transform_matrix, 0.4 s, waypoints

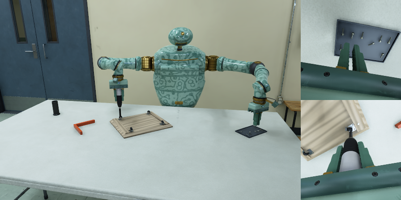R 474 -381 150, 4 0 -100, 26 -96 1, 31. L 581 421 47, 0 -1 -100, 52 -85 1, 9. Base. Camera 1825 -62 578, -95 -9 -30, -9 100 -2
right matrix: 0.963 0.265 0.043 0.474 0.265 -0.964 0.002 -0.381 0.042 0.009 -0.999 0.150; gripper: 0.031
left matrix: 0.853 0.523 0.004 0.581 0.523 -0.853 -0.006 0.421 0.000 0.007 -1.000 0.047; gripper: 0.009
base: 0.000 0.000 0.000

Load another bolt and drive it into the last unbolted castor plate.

right matrix: 0.964 0.266 0.031 0.474 0.265 -0.964 0.021 -0.381 0.035 -0.012 -0.999 0.145; gripper: 0.000
left matrix: 0.854 0.520 0.005 0.588 0.520 -0.854 -0.004 0.424 0.003 0.006 -1.000 0.036; gripper: 0.010
